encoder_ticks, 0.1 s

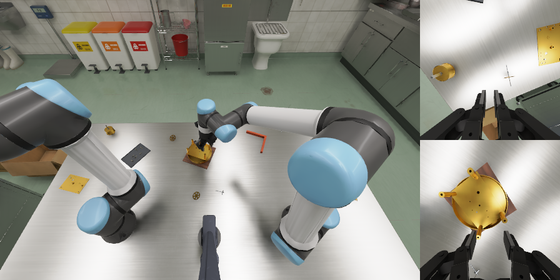R joints 36 15 107 123 90 3, 420 8 124, 1 0 -100, 55 -84 0, 48. L joints -50 9 109 117 90 13, 489 724 160, 0 -2 -100, -89 45 -1, 14. Camera -86 -1 856, 60 -1 -80, -2 -100 0
2459,2220,3268,3442,3073,2080,48,1476,2145,3289,3374,3068,2196,14

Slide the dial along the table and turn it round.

2459,2220,3268,3442,3073,2081,48,1418,2149,3312,3406,3071,2200,14
